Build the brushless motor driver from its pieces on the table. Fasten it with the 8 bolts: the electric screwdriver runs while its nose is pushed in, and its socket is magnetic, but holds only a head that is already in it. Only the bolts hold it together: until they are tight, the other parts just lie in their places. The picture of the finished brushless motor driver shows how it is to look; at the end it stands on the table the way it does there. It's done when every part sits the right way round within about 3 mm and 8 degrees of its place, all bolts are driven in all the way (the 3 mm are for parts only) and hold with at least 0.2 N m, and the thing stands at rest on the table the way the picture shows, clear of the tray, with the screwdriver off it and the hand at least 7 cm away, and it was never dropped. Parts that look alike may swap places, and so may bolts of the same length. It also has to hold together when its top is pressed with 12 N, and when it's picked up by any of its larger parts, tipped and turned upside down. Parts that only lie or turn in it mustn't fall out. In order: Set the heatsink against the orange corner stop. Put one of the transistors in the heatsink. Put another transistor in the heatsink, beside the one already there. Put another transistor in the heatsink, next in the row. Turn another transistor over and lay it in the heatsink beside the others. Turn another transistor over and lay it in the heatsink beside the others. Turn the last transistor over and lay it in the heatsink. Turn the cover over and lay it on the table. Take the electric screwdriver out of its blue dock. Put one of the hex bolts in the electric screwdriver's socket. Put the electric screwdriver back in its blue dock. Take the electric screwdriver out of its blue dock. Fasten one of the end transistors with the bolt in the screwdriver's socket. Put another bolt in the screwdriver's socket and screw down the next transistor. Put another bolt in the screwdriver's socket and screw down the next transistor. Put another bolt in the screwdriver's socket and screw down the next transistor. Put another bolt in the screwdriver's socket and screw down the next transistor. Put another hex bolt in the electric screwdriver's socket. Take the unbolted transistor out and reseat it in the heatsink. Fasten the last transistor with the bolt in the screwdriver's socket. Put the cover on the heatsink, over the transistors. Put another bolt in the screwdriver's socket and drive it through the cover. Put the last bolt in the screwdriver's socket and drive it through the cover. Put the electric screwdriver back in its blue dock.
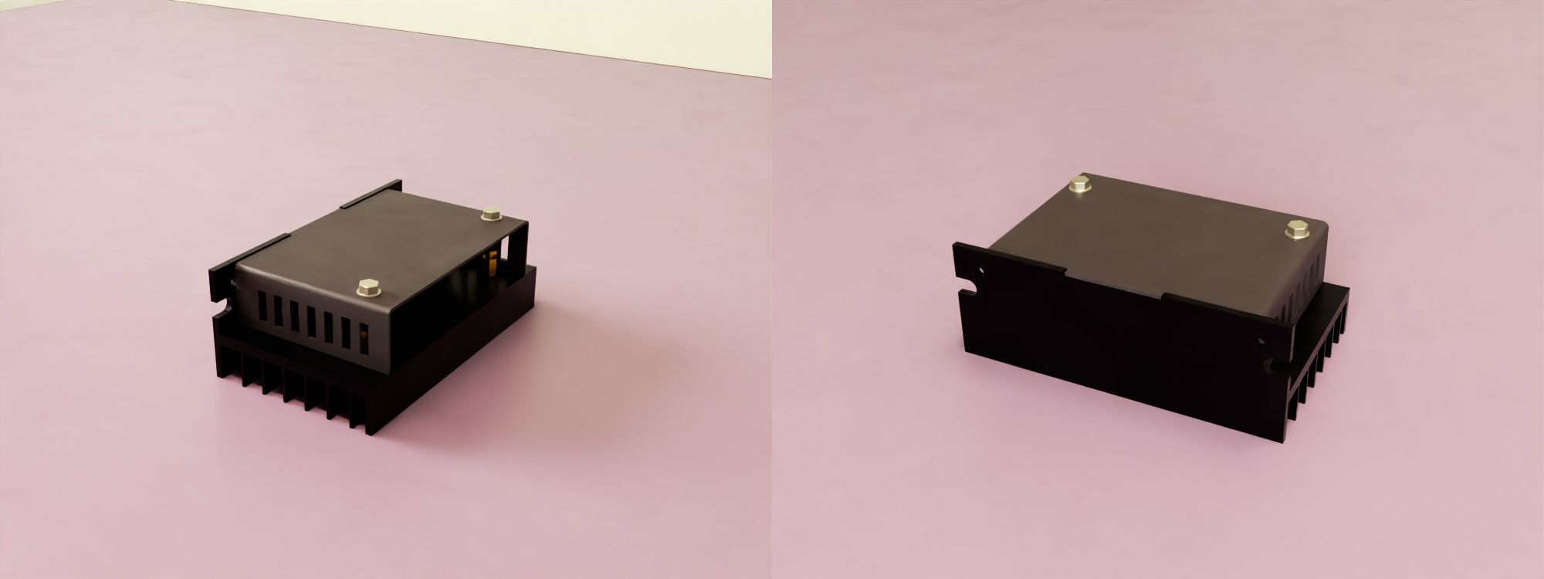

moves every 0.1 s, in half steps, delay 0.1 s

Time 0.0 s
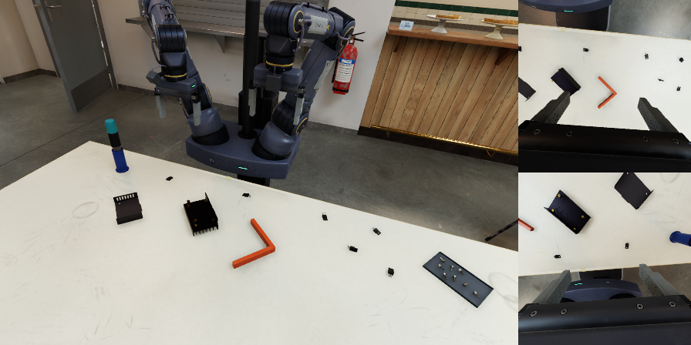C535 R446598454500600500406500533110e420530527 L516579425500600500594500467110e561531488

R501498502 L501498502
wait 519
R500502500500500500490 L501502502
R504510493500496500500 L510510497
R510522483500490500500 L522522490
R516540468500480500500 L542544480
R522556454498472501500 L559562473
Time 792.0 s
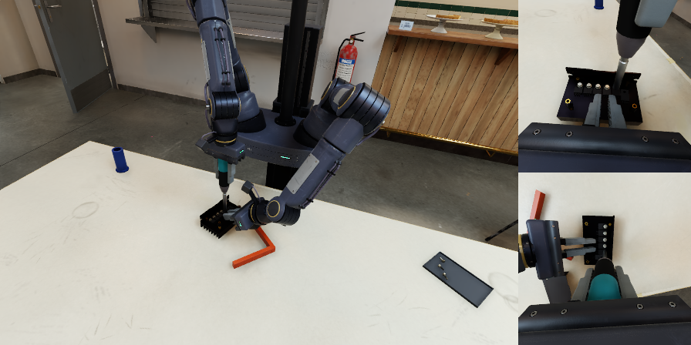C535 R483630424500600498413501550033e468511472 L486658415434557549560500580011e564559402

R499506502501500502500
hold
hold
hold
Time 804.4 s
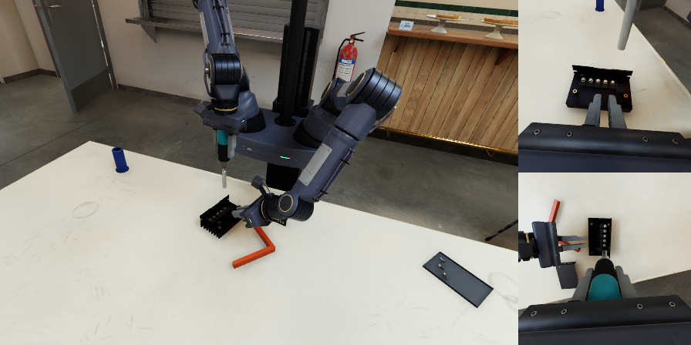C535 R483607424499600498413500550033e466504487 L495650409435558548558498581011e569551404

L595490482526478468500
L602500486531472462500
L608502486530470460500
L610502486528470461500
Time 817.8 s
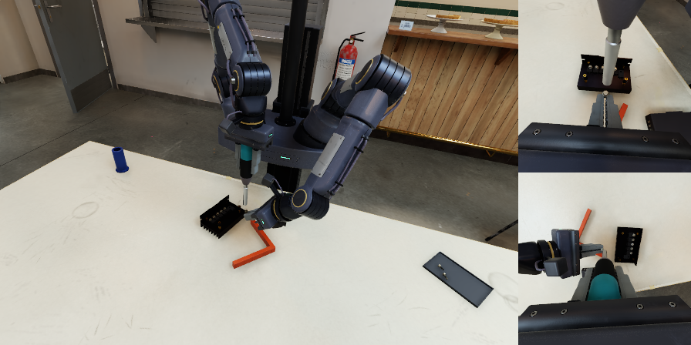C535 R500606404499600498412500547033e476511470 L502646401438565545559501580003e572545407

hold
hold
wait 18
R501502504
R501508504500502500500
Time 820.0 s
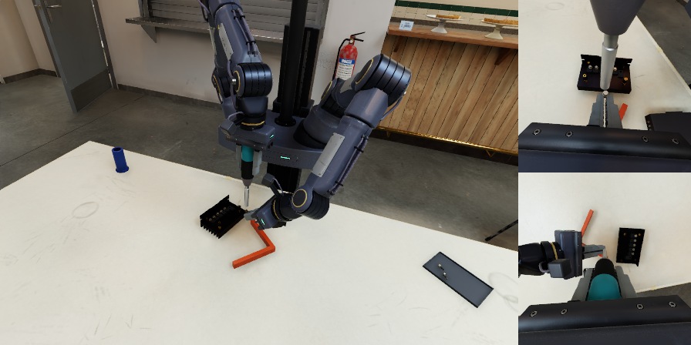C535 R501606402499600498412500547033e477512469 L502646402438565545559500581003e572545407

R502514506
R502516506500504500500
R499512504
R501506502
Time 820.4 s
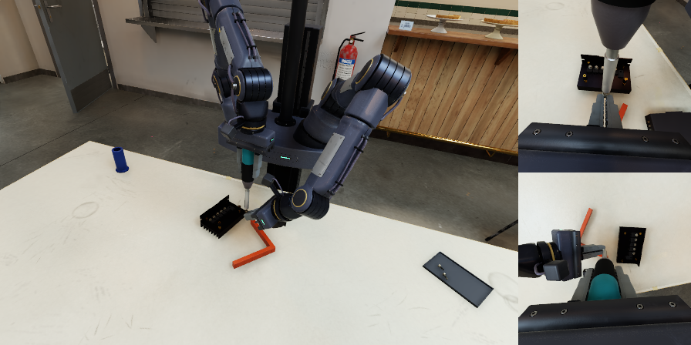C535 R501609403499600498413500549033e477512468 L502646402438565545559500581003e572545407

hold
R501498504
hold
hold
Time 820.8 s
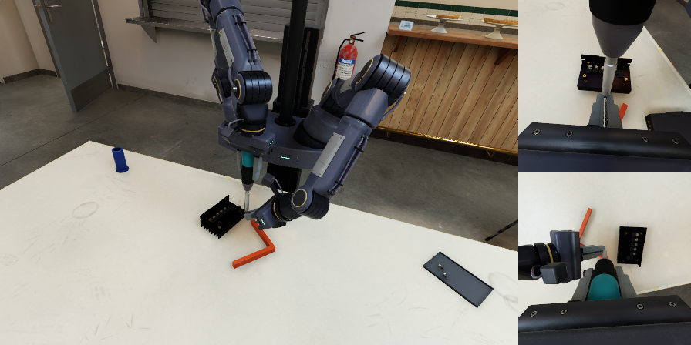C535 R501611403499600498413500549033e478513468 L502646402438565545559500581003e572545407

R499496502
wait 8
R501498502
R500500500
R500500500
R500500500
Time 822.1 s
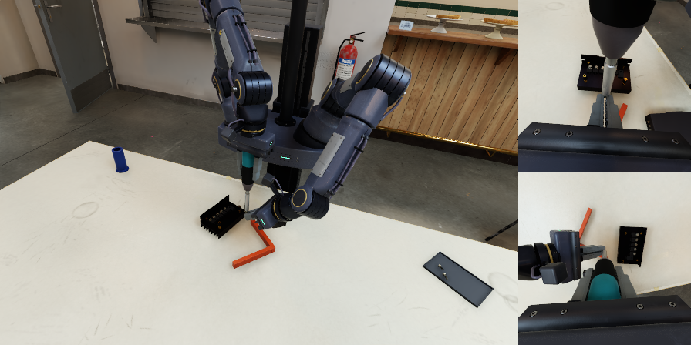C535 R501611403499600498413500549033e478513468 L502646402438565545559500581003e572545407

R499500502
hold
R499500502
R501500502
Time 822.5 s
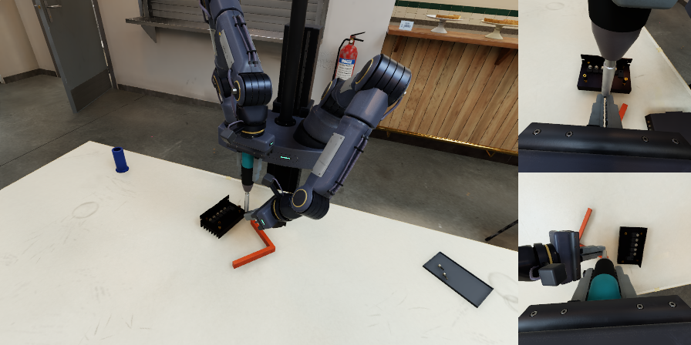C535 R501612403499600498413500549033e478513467 L502646402438565545559500581003e572545407

R501500502
L501498502
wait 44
L499500502500500500514
L499500502500500500508
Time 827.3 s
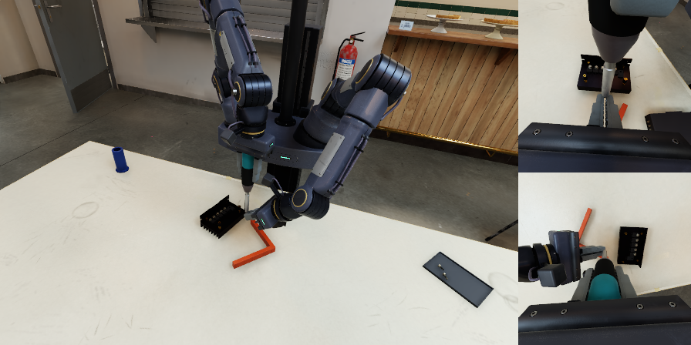C535 R501612403499600498413500549033e478513467 L502646402439565545559500581003e572544407

hold
L501498502
hold
hold
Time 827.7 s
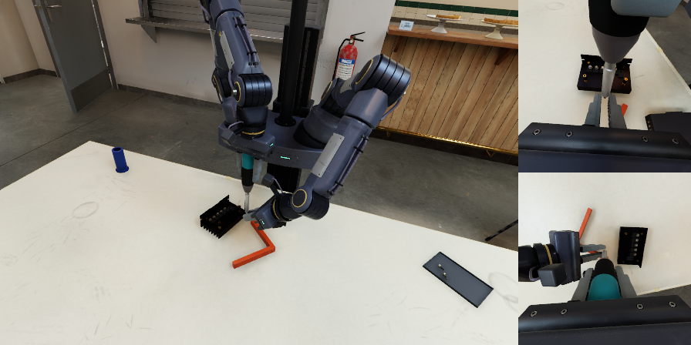C535 R501612403499600498413500549033e478513467 L502646402439565545559500581011e572545407

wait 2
R499496502
R497490505
R494486514
R481484535
R466486555 L497498505
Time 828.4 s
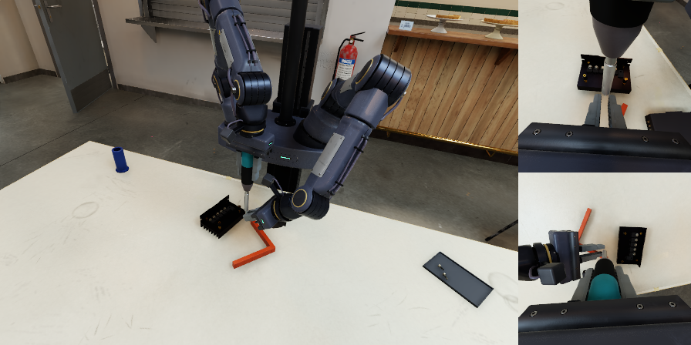C535 R501611404499600498413500549033e477512468 L502646401439565545559500581011e572545407

R451494576 L487496514501500502500
R445506586500502500500 L475496524503500503500
R451524578 L461496538506500507500
R465540560 L451498547507500509500
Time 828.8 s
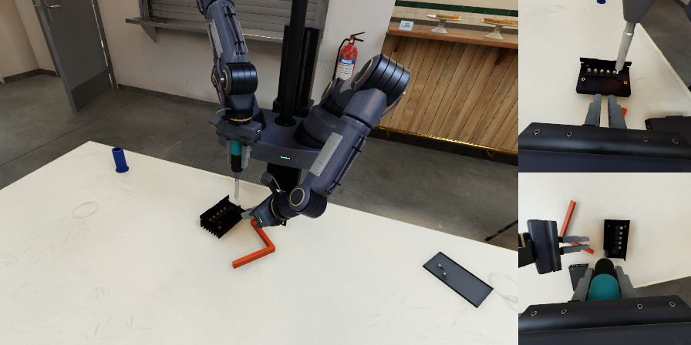C535 R492611417499600497413501549033e471507480 L500645404438564546559500580011e571545407

R481554535 L451508549505500509500
R492556517 L459518541504500507500
R499542504 L473536528
R501524502 L483546519
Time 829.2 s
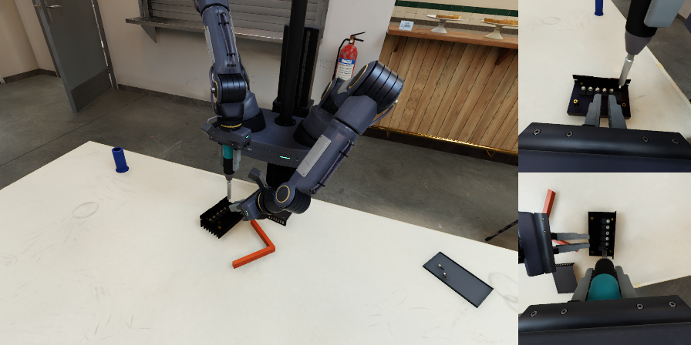C535 R487621425499600498413501550033e469507479 L490647413434558548559500580011e569549405

R501508502 L491546513
L496538507
L499526504
L499516502
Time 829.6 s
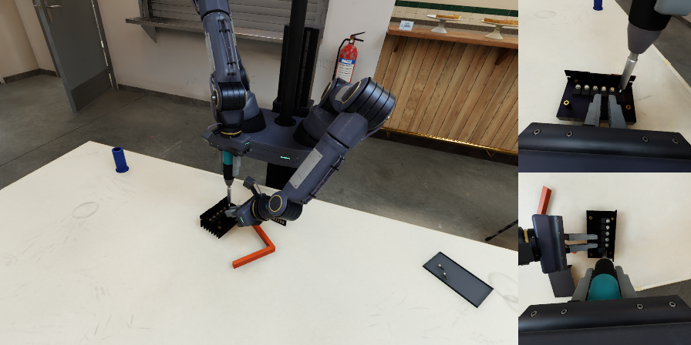C535 R487625426499600498413500550033e470508477 L487656415434558549559500580011e566557403

L500506500
L500504500
hold
hold
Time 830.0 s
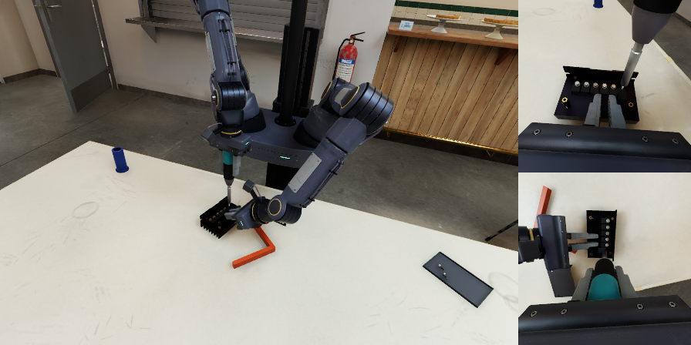C535 R487625426499600498413500550033e470508477 L487658415434557549559500580011e566559402

hold
hold
hold
hold
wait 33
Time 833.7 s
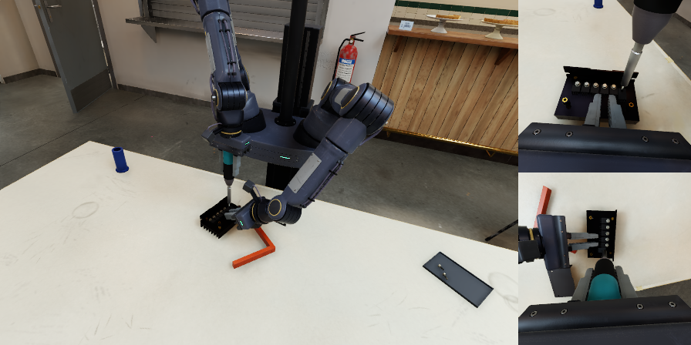C535 R487625426499600498413500550033e470508477 L487658415434557549559500580011e566559402

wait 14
R501498502
R501500502
R501502502
R501502502
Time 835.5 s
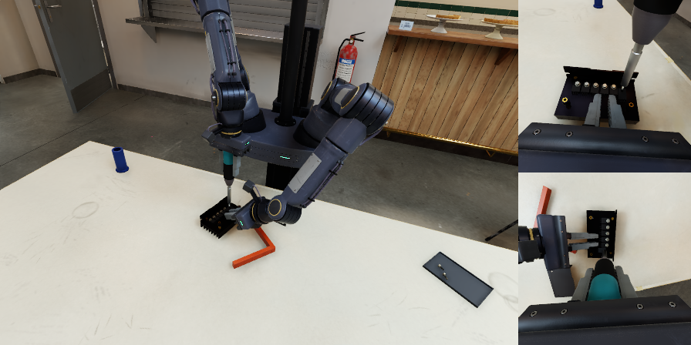C535 R487625426499600498413500550033e470508477 L487658415434557549559500580011e566559402

R501500502
R501500502
hold
hold
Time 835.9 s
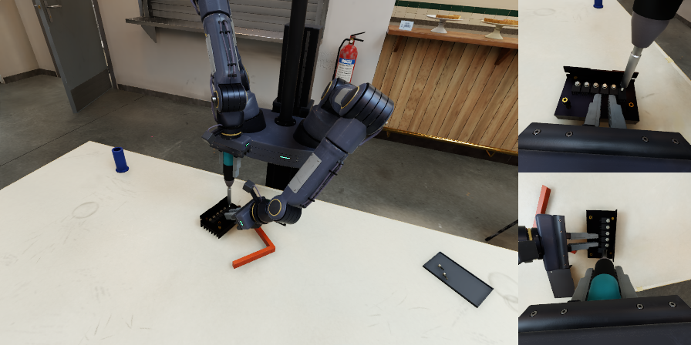C535 R487626426499600498413500550033e470509476 L487658415434557549559500580011e566559402

R502498499
hold
R502500501
hold
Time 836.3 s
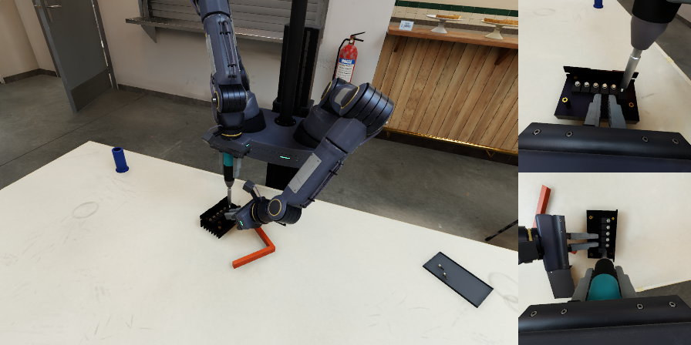C535 R487626425499600498413500550033e470509476 L487658415434557549559500580011e566559402

hold
R499498502
hold
R501498502
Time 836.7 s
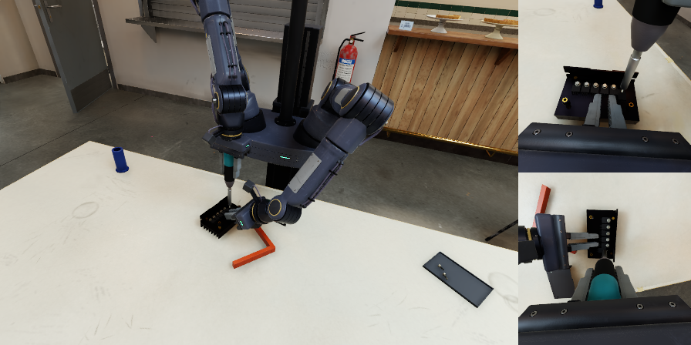C535 R487627425499600498413500550033e470509476 L487658415434557549559500580011e566559402

hold
hold
hold
hold
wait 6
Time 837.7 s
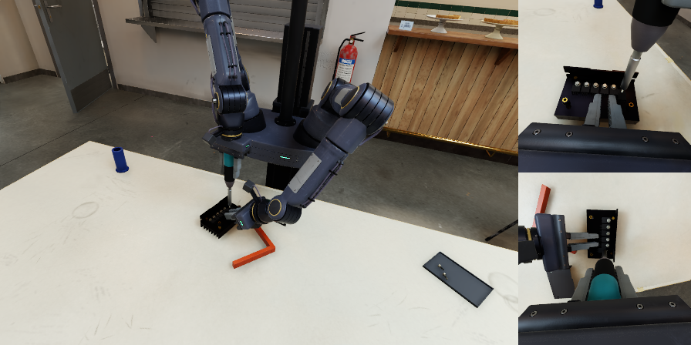C535 R487627425499600498413500550033e470509475 L487658415434557549559500580011e566559402

hold
hold
hold
hold
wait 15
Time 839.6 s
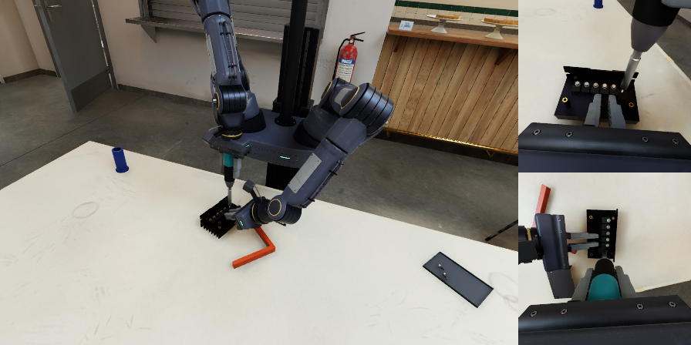C535 R487627425499600498413500550033e470509475 L487658415434557549559500580011e566559402

hold
hold
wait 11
R501494502
R500490500
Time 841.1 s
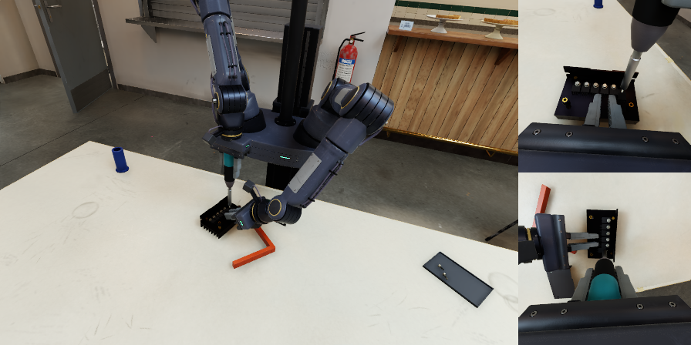C535 R487627425499600498413500550033e470509475 L487658415434557549559500580011e566559402

R500478500
R500466500
R497454503 L503498503
R491446505 L502490501
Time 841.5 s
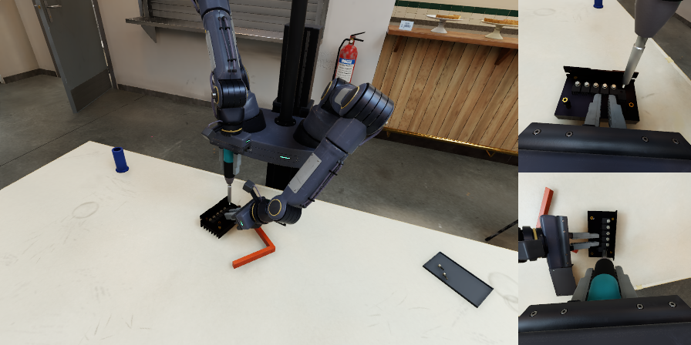C535 R487622425499600498413501550033e470508478 L487658415434557549559500580011e566559402

R474448511 L508472498
R449462519 L516454491
R425482523 L521448488492504500517
R412494527 L520456490480514502500
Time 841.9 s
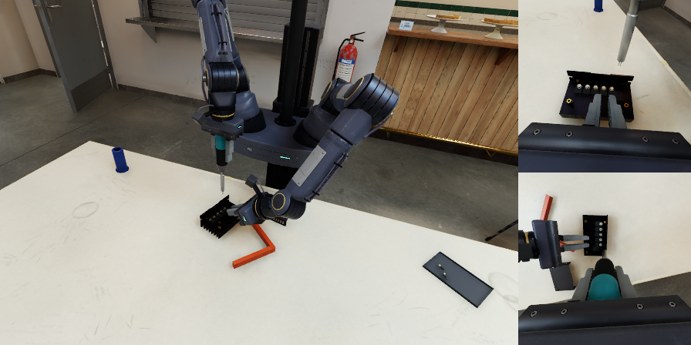C535 R480613428499600498413501550033e465505487 L489652414434558548559501580011e567554403

R404498529 L514470498466526503500
R406496527 L504488507455534504500
R405496525 L497498511449538504500
R402498528 L496500514449542502500
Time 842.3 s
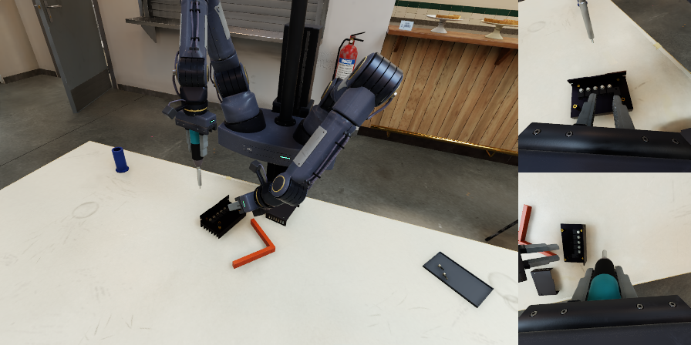C535 R460613433500600498413501550033e458504494 L491647414441568543573522565028e568544408

R401498532 L497500513451546501500
R399496533 L499498511454546500500
R399496533 L499498513456548498500
R406496529 L497498513457550495500
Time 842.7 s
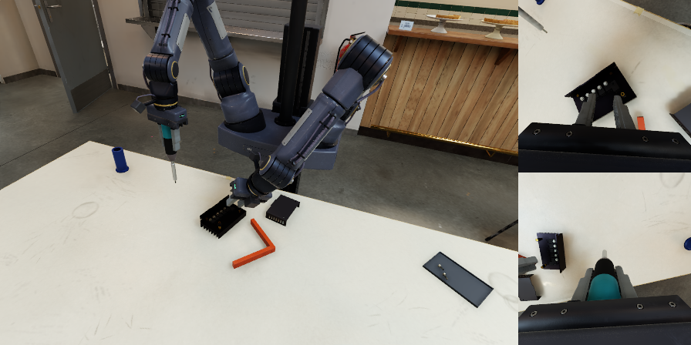C535 R441613438500600498413501550033e452505500 L491647416452580535587538532028e562537413

R421496522 L497500513459552495500
R444498516 L499498511461552494500
R469498509 L501496510462554492500
L499496513466556491500
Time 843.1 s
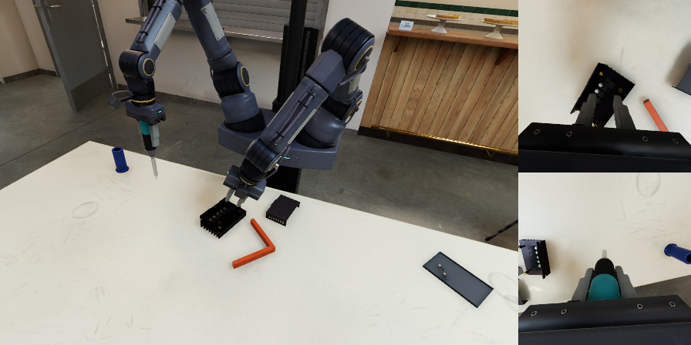C535 R425613443500600498413501550033e449506501 L490647418466591525591538486028e553531420

R501496502 L499496513468558488500
L499498511471556487500
R502496501 L499496511473558485500
L501496512475560484500
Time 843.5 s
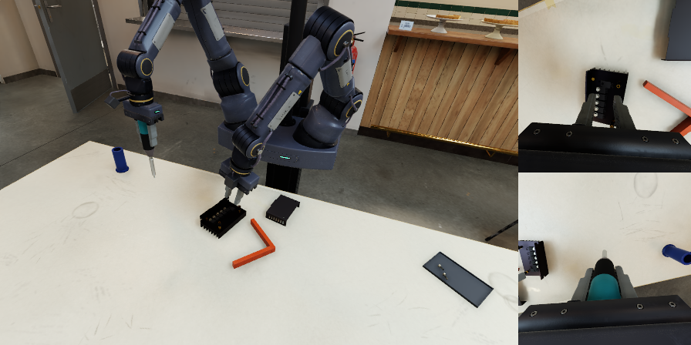C535 R423613443499600498413501550033e448506501 L489647420483598512576521439028e543526429

L501498510479556483500
L501506510482552482500
L502510506488536487500
L502514506494518493500
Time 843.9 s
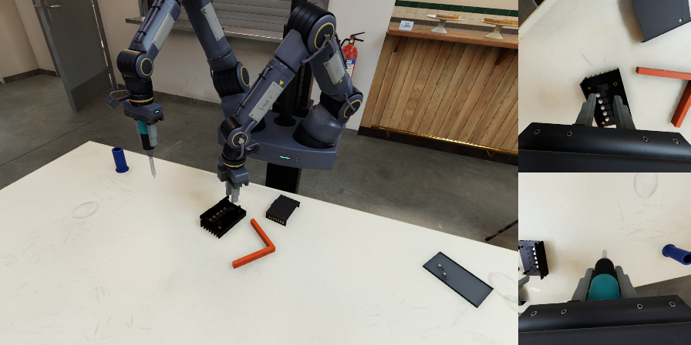C535 R423613443499600498413501550033e448506501 L489647422498600502548502412028e535525437

L501510502498504499500
hold
hold
L502498501
hold
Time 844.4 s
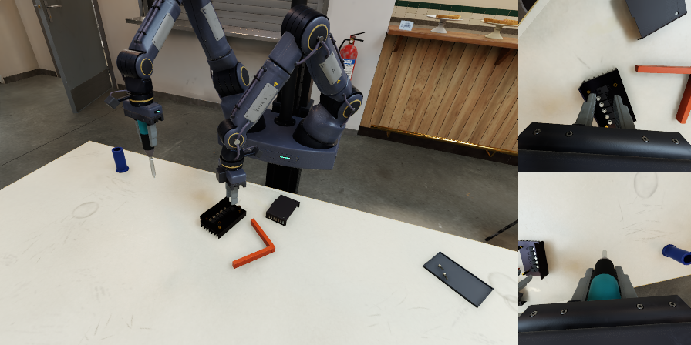C535 R423613443499600498413501550033e448506501 L489649423500600500544500410028e532526438

hold
hold
hold
hold
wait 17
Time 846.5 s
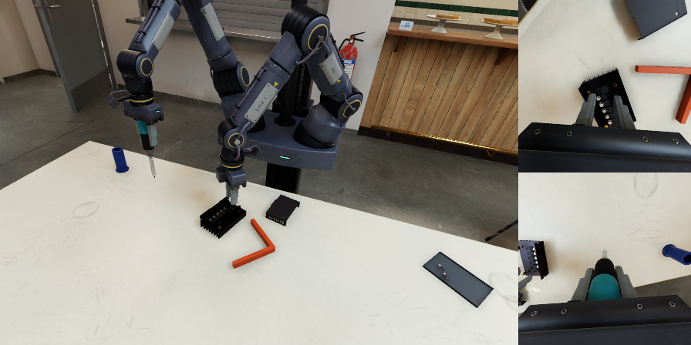C535 R423613443499600498413501550033e448506501 L489649423500600500544500410028e532526438

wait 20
L502500501
L502504501
L505512503
L507518502
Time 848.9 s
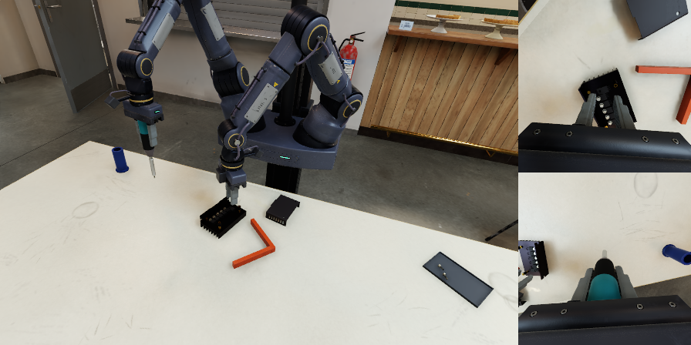C535 R423613443499600498413501550033e448506501 L489650423500600500544500410028e531526438

L507524502
L504524501
L504522499
L502514499
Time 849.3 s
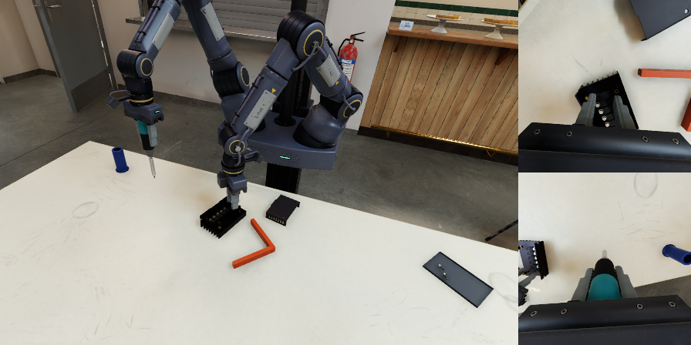C535 R423613443499600498413501550033e448506501 L490654423500600500544500410028e529529437

L502510499
hold
L502500501
hold
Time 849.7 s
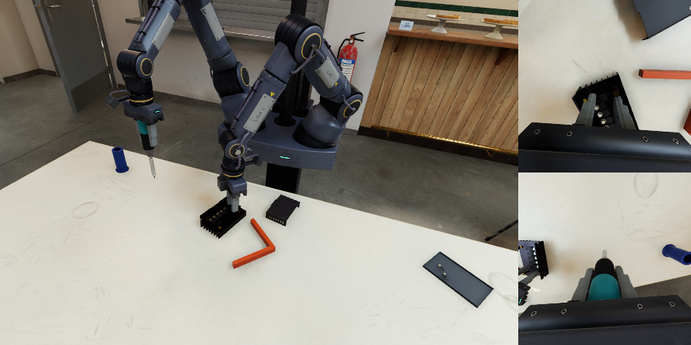C535 R423613443499600498413501550033e448506501 L490657422500600500544500410028e528531436

hold
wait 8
L502502501
L502506499
L502508499
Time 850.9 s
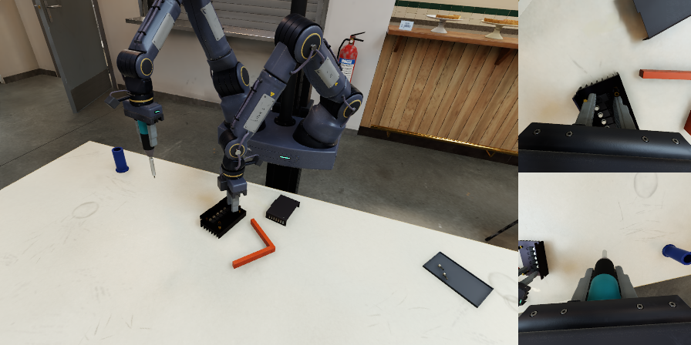C535 R423613443499600498413501550033e448506501 L490657423500600500544500410028e528531436

L502508499
L502510501
L502510501
hold
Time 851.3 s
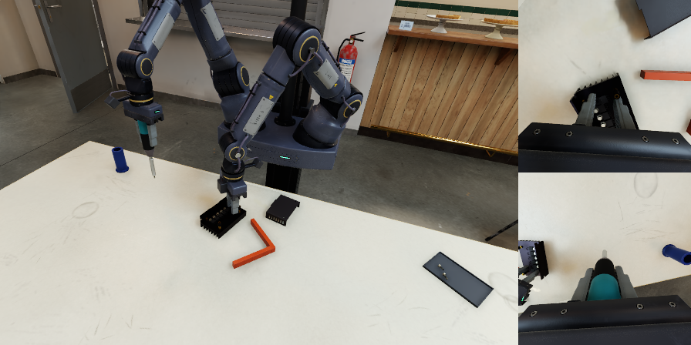C535 R423613443499600498413501550033e448506501 L490659422500600500544500410028e527532436

L502498501
hold
hold
hold
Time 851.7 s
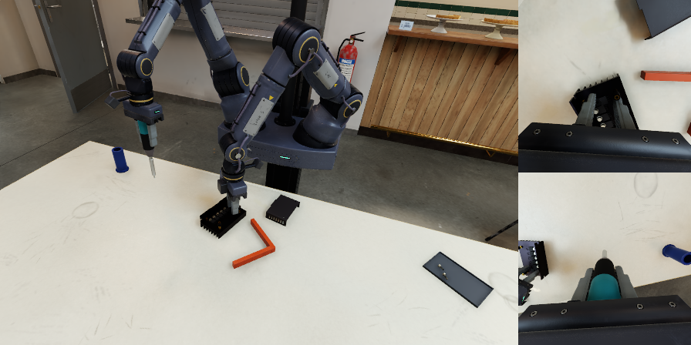C535 R423613443499600498413501550033e448506501 L490660422500600500544500410028e527533436

hold
hold
hold
hold
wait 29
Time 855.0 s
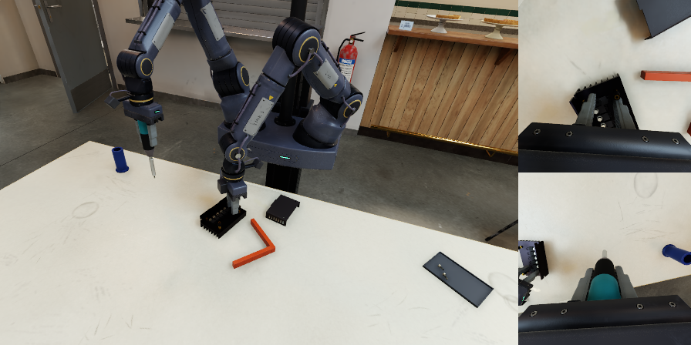C535 R423613443499600498413501550033e448506501 L490660423500600500544500410028e527533436

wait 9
L501498502500500500496
hold
hold
hold
hold
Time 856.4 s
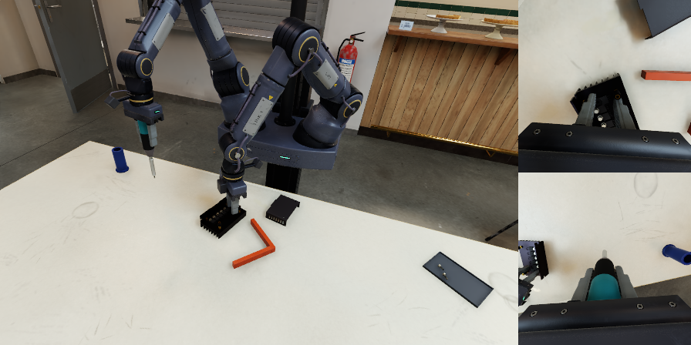C535 R423613443499600498413501550033e448506501 L489659423500600500544500410028e527533436

L502500499498500501496
hold
L502498501500500500496
hold
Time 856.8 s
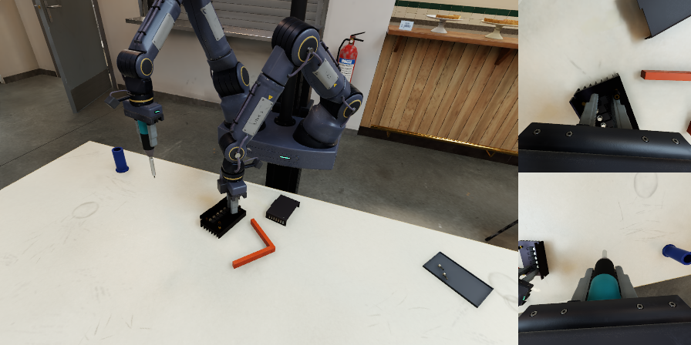C535 R423613443499600498413501550033e448506501 L489660422500600499544499410021e526533436

L502498501501500502496
hold
L502498501500500500500
L502496501
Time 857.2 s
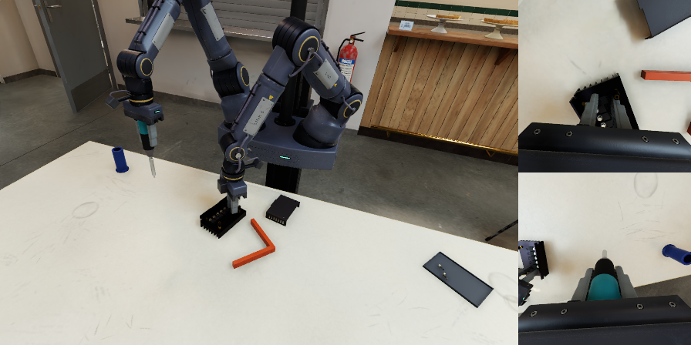C535 R423613443499600498413501550033e448506501 L490659423499600500544500410020e527533436

L502494501
L502492501
L502490501
L502488501
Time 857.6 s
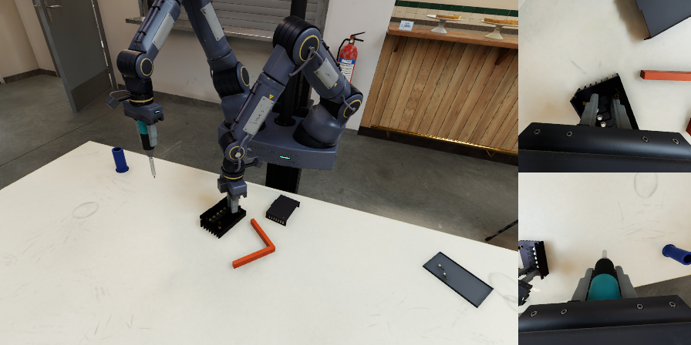C535 R423613443499600498413501550033e448506501 L490659423500600500544500410020e527532436

L502486501
L502482501
L502476499
L502474499
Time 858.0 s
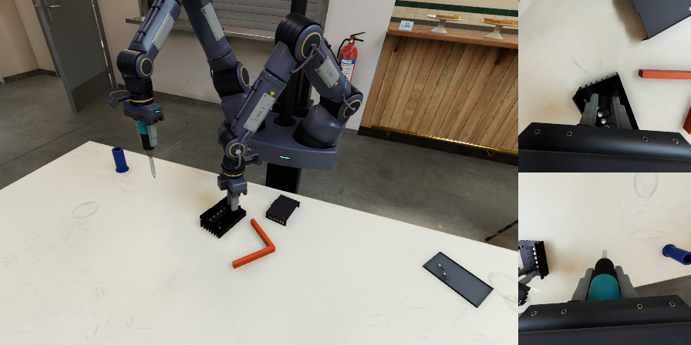C535 R423613443499600498413501550033e448506501 L490656423500600500544500410020e528530437

L502480501
L502486501
hold
hold
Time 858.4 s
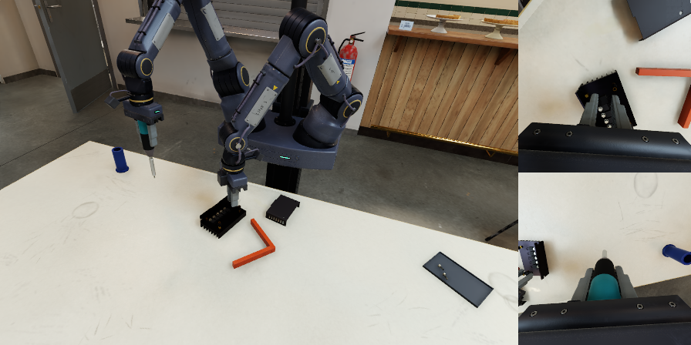C535 R423613443499600498413501550033e448506501 L490652423500600500544500410020e530528438

hold
hold
hold
hold
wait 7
